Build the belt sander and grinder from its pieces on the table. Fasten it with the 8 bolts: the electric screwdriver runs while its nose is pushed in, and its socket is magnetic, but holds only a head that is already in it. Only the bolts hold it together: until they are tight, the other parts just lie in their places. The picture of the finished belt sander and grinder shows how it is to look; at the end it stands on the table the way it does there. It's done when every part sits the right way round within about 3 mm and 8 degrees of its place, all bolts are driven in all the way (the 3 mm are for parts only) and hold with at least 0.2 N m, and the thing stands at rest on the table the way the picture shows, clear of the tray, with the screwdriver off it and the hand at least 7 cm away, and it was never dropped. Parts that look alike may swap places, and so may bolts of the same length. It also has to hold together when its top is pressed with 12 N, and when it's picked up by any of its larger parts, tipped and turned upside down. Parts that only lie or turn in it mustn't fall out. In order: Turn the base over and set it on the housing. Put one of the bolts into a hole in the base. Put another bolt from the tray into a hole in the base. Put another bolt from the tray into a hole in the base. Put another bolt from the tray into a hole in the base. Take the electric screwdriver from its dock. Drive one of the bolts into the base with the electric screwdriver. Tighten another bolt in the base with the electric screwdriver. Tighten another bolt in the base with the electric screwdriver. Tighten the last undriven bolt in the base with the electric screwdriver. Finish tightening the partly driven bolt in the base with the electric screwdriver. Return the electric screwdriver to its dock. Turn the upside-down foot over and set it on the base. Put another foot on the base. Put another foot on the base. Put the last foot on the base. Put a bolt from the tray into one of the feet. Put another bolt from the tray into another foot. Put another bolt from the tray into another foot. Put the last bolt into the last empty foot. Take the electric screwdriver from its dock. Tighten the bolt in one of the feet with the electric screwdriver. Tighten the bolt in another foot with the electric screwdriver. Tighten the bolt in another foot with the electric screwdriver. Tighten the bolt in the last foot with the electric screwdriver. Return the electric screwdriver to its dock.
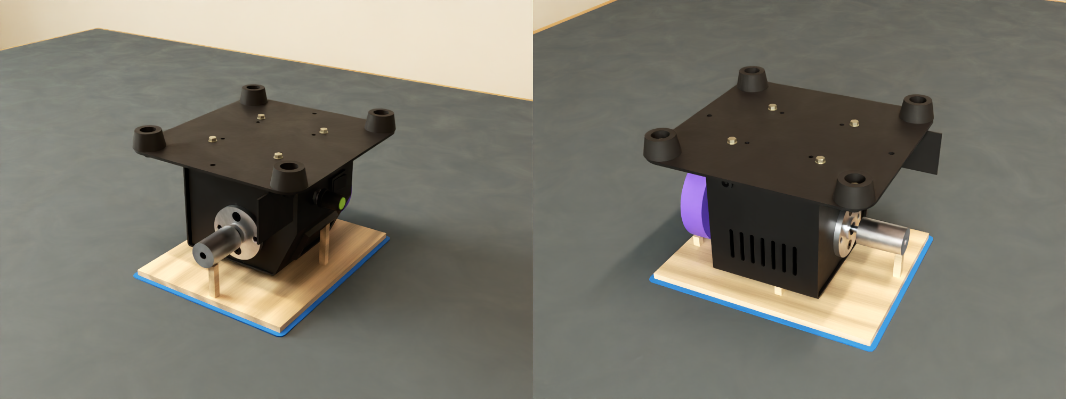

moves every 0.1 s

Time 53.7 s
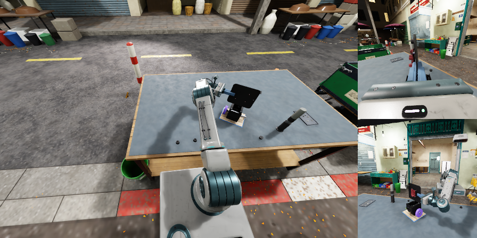C551 R598635414588500452452491413002e530597364

R500497499475500513500
R501497499475500513500
R500497499475501512500
R499497499476501512500
R500498500476500513500
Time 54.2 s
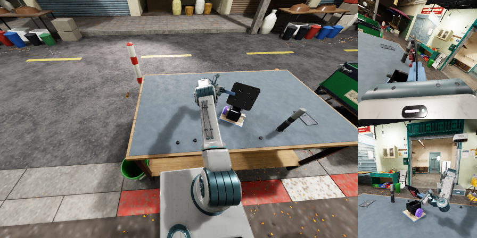C551 R598635413587501451460443428002e533596364

R501499500475500513500
R501501499475500512500
R502503499475500512500
R502502499475500512500
R502502499475500513500
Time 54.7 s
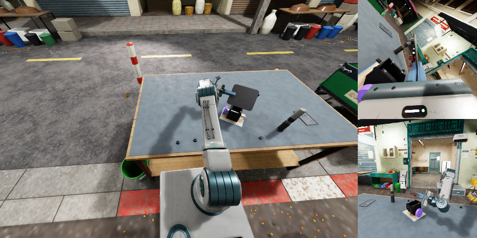C551 R599636413587500451479410462002e534596364

R501503499475500513500
R501504498476500512500
R501509498479500510500
R501518499483500508500
R501524500489500505500
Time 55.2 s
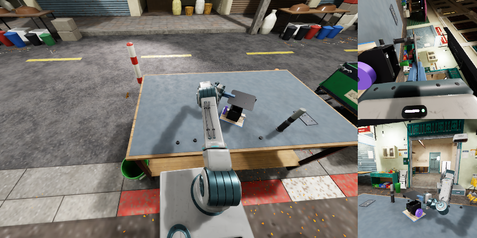C551 R599642412587500451499400498002e536598365

R501524501
R500520501498500499500
R499516500
R499511499
hold
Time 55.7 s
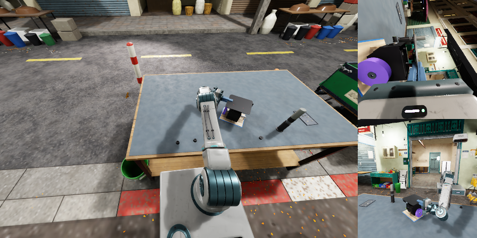C551 R599652412587500451500400500002e537608366

hold
hold
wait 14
R500500499
R500504499
R500509499
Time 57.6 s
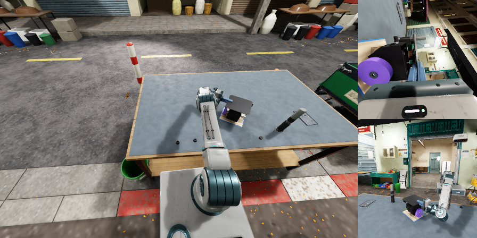C551 R599653412587500451500400500002e537609366

R500511500
R500509500
R500504500500500499500
hold
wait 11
R499499499
